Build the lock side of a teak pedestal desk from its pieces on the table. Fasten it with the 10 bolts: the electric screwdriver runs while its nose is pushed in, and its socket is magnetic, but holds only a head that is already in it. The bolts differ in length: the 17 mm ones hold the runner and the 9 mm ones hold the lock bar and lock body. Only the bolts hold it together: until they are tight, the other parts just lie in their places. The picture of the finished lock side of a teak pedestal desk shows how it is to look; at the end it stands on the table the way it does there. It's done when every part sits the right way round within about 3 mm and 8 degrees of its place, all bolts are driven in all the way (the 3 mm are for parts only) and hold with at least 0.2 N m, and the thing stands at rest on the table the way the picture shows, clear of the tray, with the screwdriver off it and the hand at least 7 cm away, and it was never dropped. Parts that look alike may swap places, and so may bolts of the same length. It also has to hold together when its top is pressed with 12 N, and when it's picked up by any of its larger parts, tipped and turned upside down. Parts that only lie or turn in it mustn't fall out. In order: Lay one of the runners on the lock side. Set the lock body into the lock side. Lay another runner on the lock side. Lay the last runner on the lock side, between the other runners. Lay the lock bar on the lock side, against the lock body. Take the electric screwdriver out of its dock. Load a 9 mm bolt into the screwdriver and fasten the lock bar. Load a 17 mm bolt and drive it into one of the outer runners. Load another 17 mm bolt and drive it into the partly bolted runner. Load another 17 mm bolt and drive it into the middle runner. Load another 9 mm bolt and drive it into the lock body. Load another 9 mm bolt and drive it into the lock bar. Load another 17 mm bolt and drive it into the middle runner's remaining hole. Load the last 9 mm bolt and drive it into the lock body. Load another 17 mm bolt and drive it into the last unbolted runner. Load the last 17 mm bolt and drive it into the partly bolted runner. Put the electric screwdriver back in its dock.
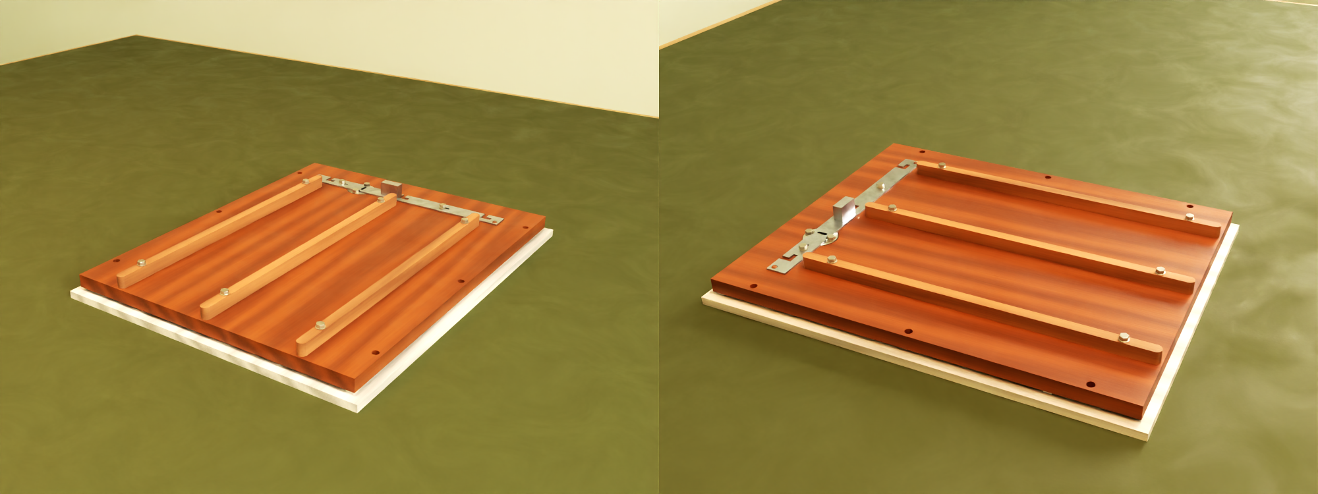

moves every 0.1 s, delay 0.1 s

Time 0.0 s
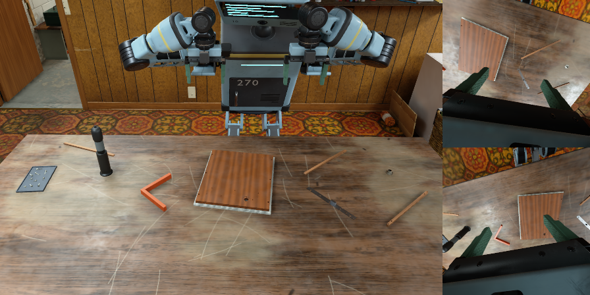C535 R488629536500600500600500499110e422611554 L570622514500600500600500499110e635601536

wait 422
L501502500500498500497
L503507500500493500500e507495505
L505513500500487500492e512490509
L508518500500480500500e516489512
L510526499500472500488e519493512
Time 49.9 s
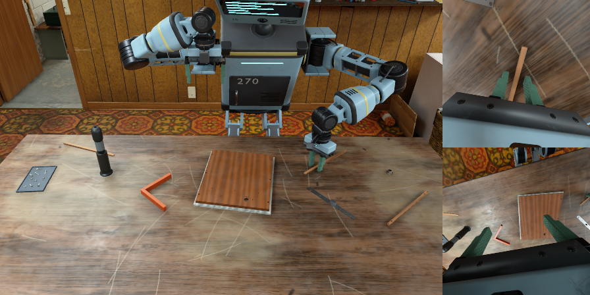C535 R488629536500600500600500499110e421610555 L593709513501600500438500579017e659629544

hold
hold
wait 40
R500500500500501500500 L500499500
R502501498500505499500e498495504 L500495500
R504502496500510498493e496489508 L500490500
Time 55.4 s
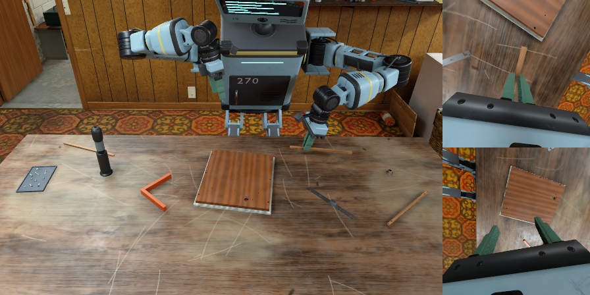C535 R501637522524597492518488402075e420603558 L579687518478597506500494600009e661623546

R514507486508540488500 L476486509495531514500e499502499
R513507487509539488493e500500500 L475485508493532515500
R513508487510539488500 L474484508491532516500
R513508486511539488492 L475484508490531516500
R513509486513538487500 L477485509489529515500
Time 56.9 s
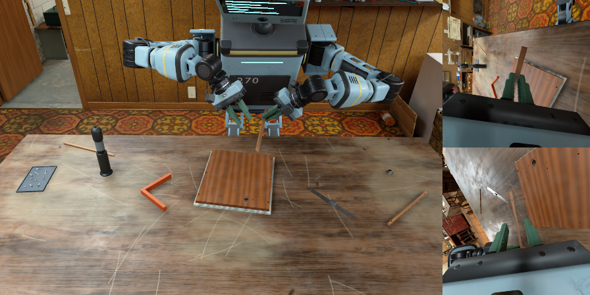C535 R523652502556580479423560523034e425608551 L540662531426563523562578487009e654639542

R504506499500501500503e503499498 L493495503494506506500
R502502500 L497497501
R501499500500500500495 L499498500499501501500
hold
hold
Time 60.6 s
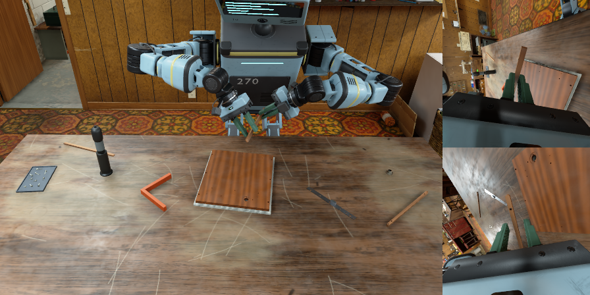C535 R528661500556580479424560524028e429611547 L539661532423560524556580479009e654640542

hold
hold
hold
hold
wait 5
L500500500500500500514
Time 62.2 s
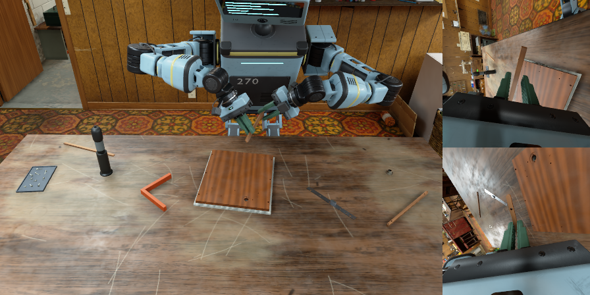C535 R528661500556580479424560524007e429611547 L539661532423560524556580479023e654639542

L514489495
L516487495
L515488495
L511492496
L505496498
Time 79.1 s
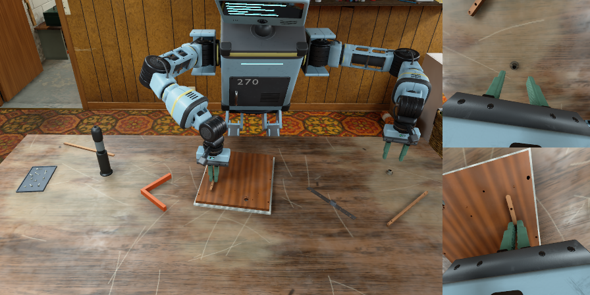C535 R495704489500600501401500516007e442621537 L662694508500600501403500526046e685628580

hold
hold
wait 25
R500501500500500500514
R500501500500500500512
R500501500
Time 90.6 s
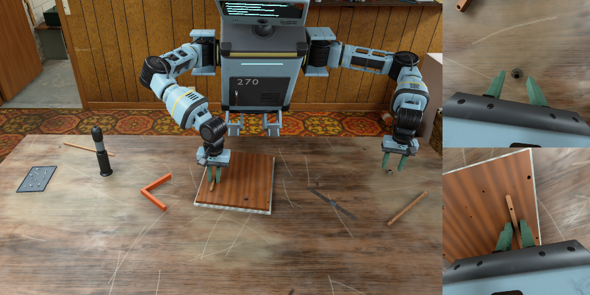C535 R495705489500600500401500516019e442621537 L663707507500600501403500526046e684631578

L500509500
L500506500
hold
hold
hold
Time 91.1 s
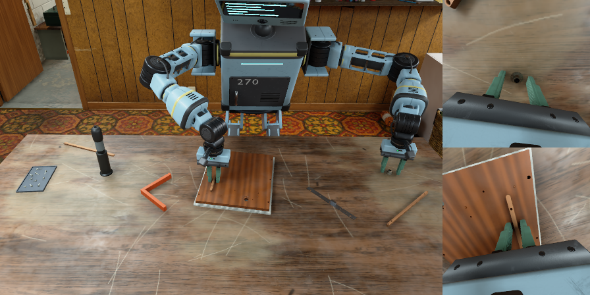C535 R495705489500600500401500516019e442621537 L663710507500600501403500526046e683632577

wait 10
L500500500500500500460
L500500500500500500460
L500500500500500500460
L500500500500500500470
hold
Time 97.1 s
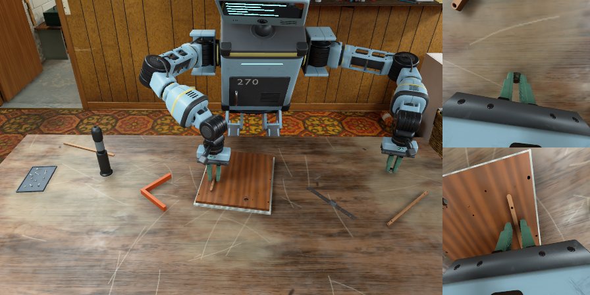C535 R495701489500600500401500516019e442619537 L663705506500600501403500526014e684631578

R512472505502501494500 L493474501499501504500
R519469507502501491500 L488475502498502508500e503491508
R528468510503501487500 L480478503497504512500
R535470513504502484504 L474481502496505514500
R538473515505502482500 L472486502496505515500
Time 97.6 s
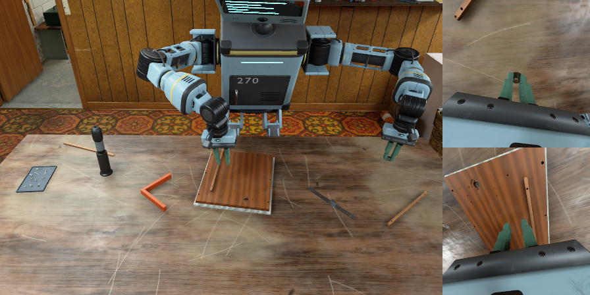C535 R508684493520598505404519519028e439614540 L655693508484599496406486531014e685628583

R539470514504502481504 L471486501496505517500
R538470515504502481500 L469487502495505518500
R537469516505501481503 L469486502494505518500
R537469515505501481500 L469485502494505518500
R537469513505502481504 L468485502494505518500
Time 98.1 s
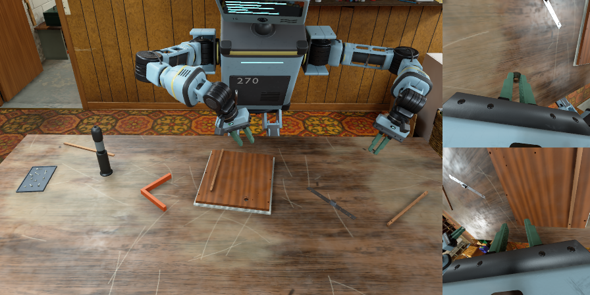C535 R528668502553584511416549525035e437617541 L638685508452587490419461543014e687628587

R537467513505502481500 L468486503493505518500
R537467514505501481504 L469485503492504518500
R537467515505501481500 L469485503492504518500
R536468515506501482500 L469486503492504518500
R535472513505501483500 L469486503492504518500
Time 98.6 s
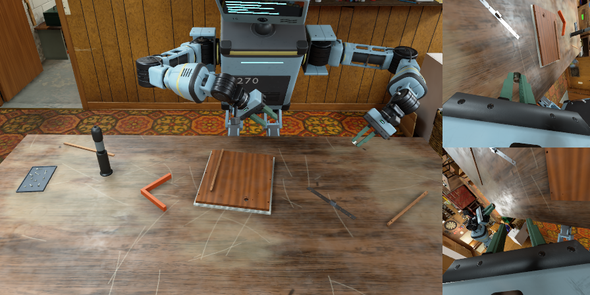C535 R548649510579559517439572533043e439622539 L620677510425565484439444556014e688630590

R533478511504501486504 L469486503492503518500
R529486509503501490500 L470485503491503518500
R524493507502500493500 L471483503491503518500
R516499504501500496500 L471483503491502518500
R509503502 L470483503491502518500
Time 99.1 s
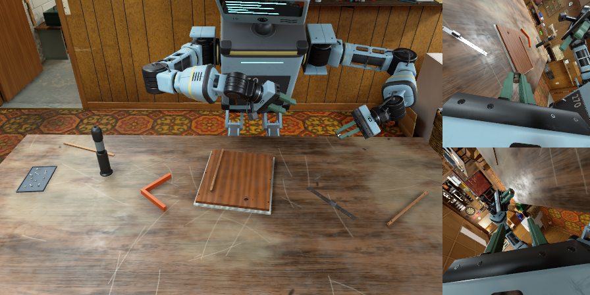C535 R563643514588544519452579537047e445626536 L602667511407530480465437570014e687632590

L471482503491501518500e498506492
R501501500e501497499 L472482503491501518500
L474482504491501517500
L475483505491501516500
L475484504491499516500
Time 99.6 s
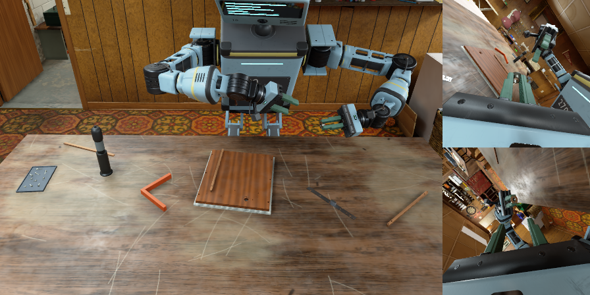C535 R564643514588544519452579537047e445625535 L589658513402499480485442580014e685637584

L474484504490499517500
L474483504490499518500
L474483504491499517500
L477486504492498515500
L482489503493498513500
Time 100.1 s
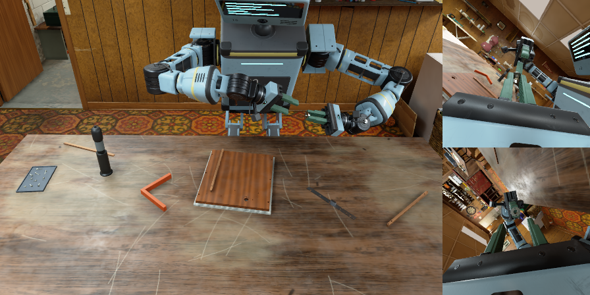C535 R564644514588544519452579537047e445625535 L575650515408465481499454589014e680650577

L488492502495499509500
L493495501497500505500
L497498500499500502500
L499500500
hold
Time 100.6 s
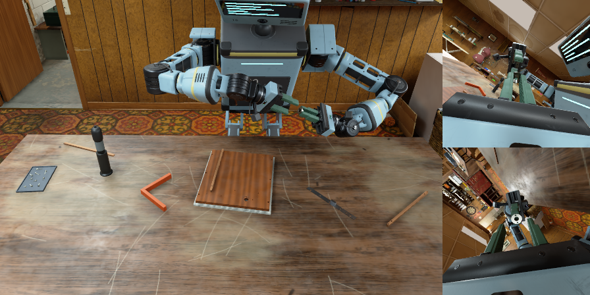C535 R564643514588544518452579537047e445625535 L571647516412456482502458591014e677655574

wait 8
R501500500
R504502501
R507504502
R510506503499500500500
R512507503
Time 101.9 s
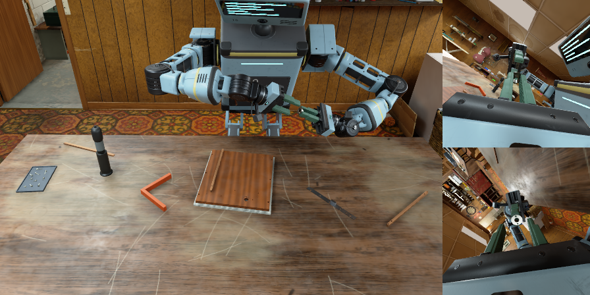C535 R567645515588544518452580537047e447625534 L571647516412456482502458591014e677655574

R512507503
R510505502
R506503501
R503502501
hold
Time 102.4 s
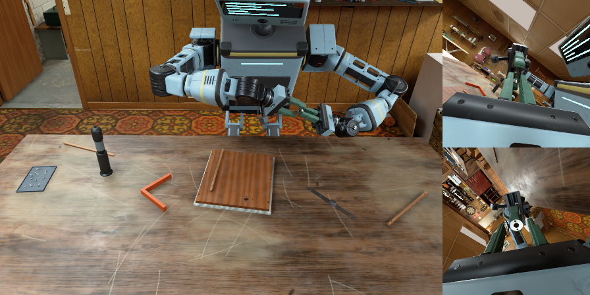C535 R571647516588544518452580537047e451626533 L571647516412456482502458591014e677655574

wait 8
R500500500499500500460
R500500500499500500460
R500500500500500500460
hold
hold
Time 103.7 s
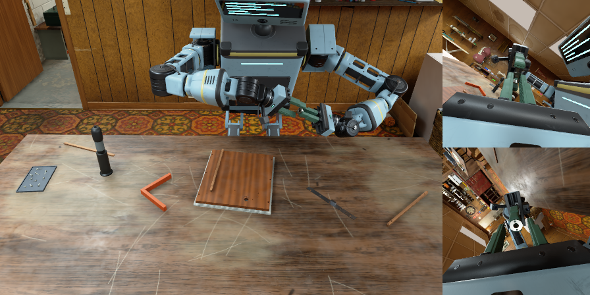C535 R571648516588544518452580536043e450626533 L571647516412456482502458591014e677655574

R500500500500500500464
hold
hold
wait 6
L500500500500500500515
L500500500500500500514
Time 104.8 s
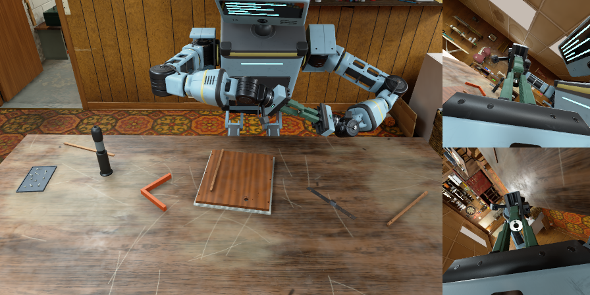C535 R571647516588544518452580536025e450626533 L571647516412456482502458591017e677655574

hold
hold
hold
L503502501
L508505502
L514508503
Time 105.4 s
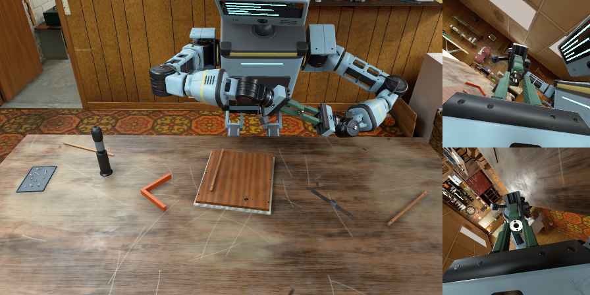C535 R571648516588544518452580536025e450626533 L573648516412456482502458591028e678655575

L518510504e506492509
L518509504
L514507503
L508505502
hold
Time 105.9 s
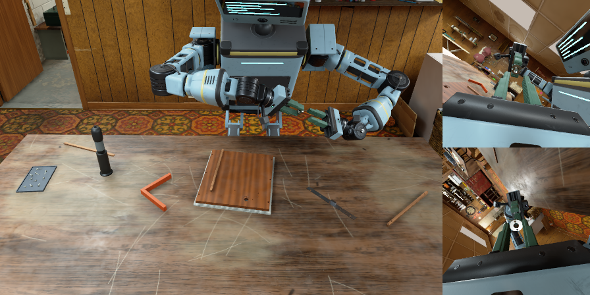C535 R571648516588544518452580536025e450626533 L580653518412456482502458591028e680652580

hold
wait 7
R500501500
R497503498500500502500
R493507496499500505500
R489512492497500509500
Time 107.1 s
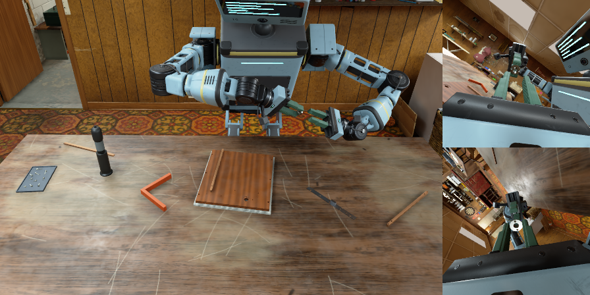C535 R570649515586547518449579536025e450625533 L580653518412456482502458591028e680652580

R485517489496500512500
R481521488496499514500
R479523487496499516500
R478525486496499517500
R476527486495499518500
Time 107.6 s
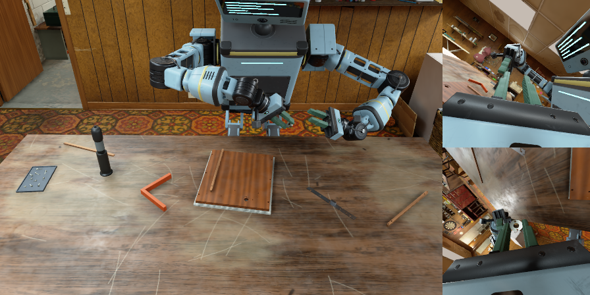C535 R558662508568572514427563529025e451618533 L580653518412456482502458591028e680652580

R475527486495499519500
R475527485495499519500
R475527484495498519500
R475527484495498519500
R475526483496499519500
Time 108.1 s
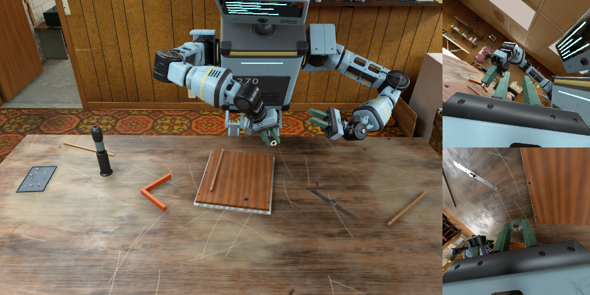C535 R546676500541591508410539522025e457612532 L580653518412456482502458591028e680652580

R475525483496499519500
R477524485496498518500
R478522488496498517500
R480519489496499515500
R483515490497499512500
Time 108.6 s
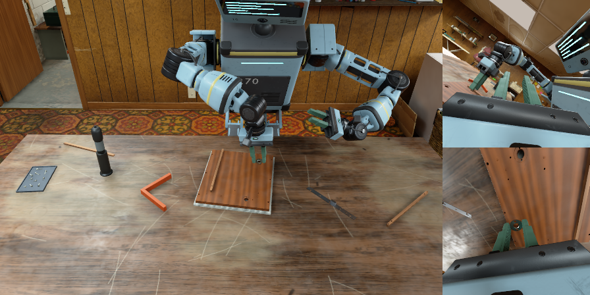C535 R532689492508600502402507517025e466611530 L580653518412456482502458591028e680652580

R487510493498499509500
R492506496499499506500
R496502498
R499501500
hold
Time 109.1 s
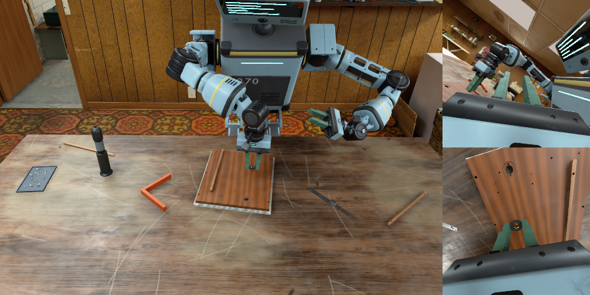C535 R529691490500600500401500516025e468611530 L580653518412456482502458591028e680652580

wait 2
B503500500
B513498500
B529495501
B542492501
B547491501
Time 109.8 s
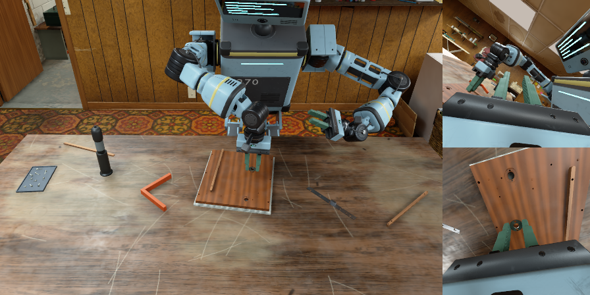C535 R528691483500600500401500516025e466611519 L579652511412456482502458591028e678652569

B544492501
B533495501
B517498500
hold
hold
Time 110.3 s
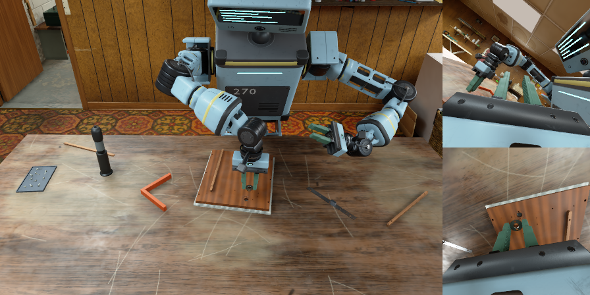C535 R525692464500600501401500516025e464611504 L576653491412456482502458591028e676652554

hold
hold
hold
hold
hold
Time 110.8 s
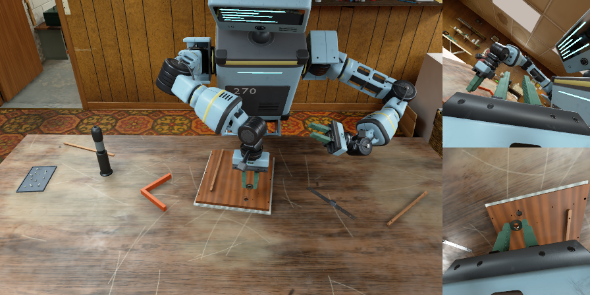C535 R525692465500600501401500516025e464611505 L576653493412456482502458591028e676652555

hold
hold
hold
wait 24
R500501500
R499504500
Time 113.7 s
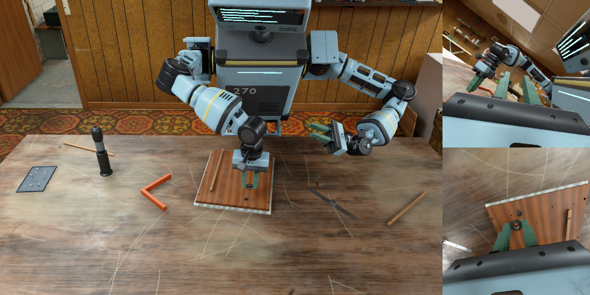C535 R525692465500600500401500516025e464611505 L576653493412456482502458591028e676652555

R498508500
R496513499
R496515499
R497515499500500501500
R498514499
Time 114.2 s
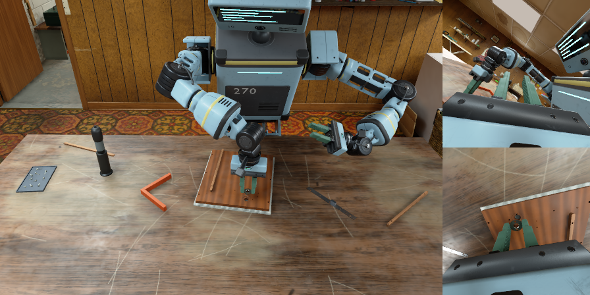C535 R523698465500600501401500516025e464615504 L576653493412456482502458591028e676652555

R498513500
R498510500
R499507501
R500503500
R500501500
